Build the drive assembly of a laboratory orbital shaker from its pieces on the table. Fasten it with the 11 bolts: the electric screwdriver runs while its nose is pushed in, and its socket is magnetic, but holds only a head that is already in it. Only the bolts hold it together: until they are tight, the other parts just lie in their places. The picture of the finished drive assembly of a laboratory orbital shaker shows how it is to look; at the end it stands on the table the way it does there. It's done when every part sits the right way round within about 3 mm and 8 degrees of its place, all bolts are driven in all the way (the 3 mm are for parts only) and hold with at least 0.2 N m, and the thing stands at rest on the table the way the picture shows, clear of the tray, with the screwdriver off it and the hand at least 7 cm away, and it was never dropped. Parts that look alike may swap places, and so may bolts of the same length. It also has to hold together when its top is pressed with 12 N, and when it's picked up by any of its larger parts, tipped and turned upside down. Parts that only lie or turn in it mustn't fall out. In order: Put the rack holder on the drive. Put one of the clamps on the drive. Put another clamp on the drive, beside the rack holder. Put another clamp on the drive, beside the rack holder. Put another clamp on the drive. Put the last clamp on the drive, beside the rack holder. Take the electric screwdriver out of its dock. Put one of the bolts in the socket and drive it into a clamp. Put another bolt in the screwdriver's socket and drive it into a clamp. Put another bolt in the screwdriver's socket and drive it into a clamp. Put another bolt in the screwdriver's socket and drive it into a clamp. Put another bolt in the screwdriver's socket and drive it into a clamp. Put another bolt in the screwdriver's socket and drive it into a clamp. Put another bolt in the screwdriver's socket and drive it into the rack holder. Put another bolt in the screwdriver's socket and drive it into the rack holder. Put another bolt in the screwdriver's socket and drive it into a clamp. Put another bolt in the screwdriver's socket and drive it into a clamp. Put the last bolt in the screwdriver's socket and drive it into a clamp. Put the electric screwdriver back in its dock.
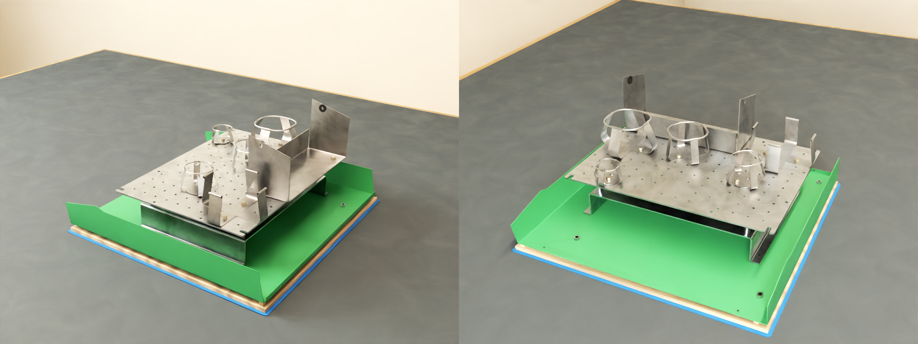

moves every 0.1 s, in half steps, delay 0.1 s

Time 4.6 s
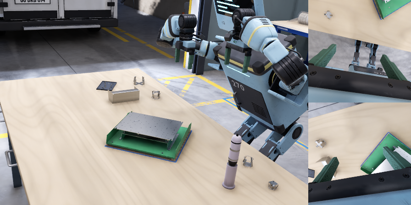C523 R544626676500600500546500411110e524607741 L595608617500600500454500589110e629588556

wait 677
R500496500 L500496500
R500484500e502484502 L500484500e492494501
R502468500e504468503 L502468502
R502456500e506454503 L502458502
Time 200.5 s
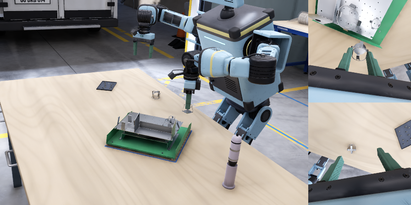C523 R493631727499600499411500545084e511584803 L541653610501600499508501600035e596591561

L400502525500468502500
R500500500 L397504518498468502500
R500498500500502500500 L396506508498468502500e428502550
L395510502498468502500
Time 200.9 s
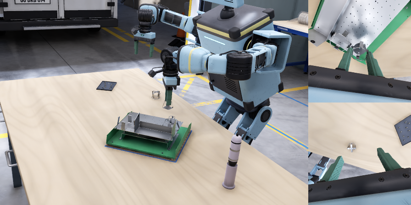C523 R493631728500600499412500547084e512584803 L519653615501600499484501599035e579592572

R500500500 L395512500498470500500
L403512501500472502500
L420518503500476502500
L439526498498482502500
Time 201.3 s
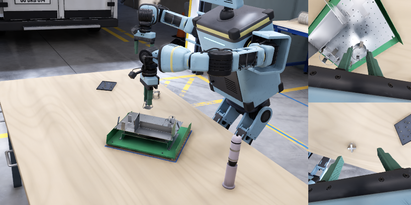C523 R493631728500600499412500547084e512585803 L498656616502600499462501593035e566595585

L459536495498488502500
L479546493e486518520
L491550493498498500500
L497542496
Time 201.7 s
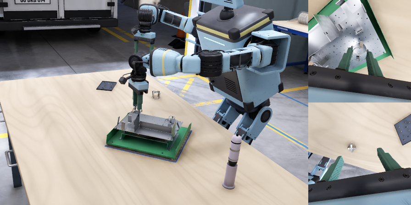C523 R493631728500600499412500547084e512584803 L490664615501600499455502589035e562599591

L500532498500500500500
L502514498
L502506500
hold
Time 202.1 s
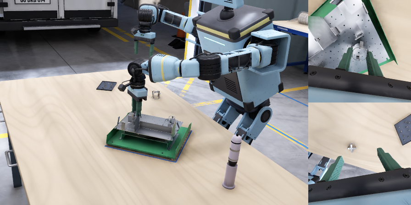C523 R493631728500600499412500547084e512584803 L490669615501600498455502589035e562601591

hold
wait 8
L502502498
L502506498
L502506498
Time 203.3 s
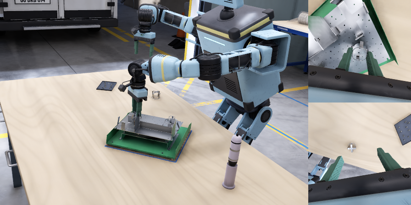C523 R493631728500600499412500547084e512584803 L491670615501600498455502589035e562602591

L502506498
L502504498
L502506498
hold
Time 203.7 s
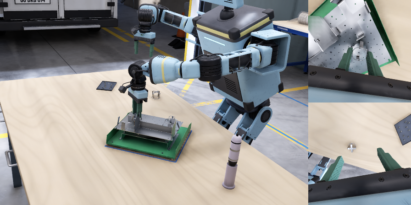C523 R493631728500600499412500547084e512584803 L491671614501600498455502589035e562602591

L500504500
L500504500
L500504500
hold
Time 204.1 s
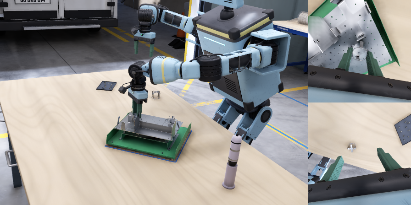C523 R493631728500600499412500547084e512584803 L491671614501600498455502589035e562603591

hold
L502502500
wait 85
R500500500502500500481 L502502500500500500514
R502506500 L502502500500500500506
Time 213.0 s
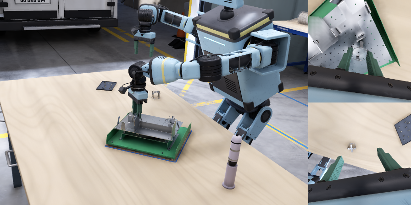C523 R493631728500600499412500547083e512584803 L491672614501600498455502589036e562603591

R506516499504500497500
R510530501507502495500
R514546502511506492500 L498498500
R521564503515508490500e483506482 L498492500
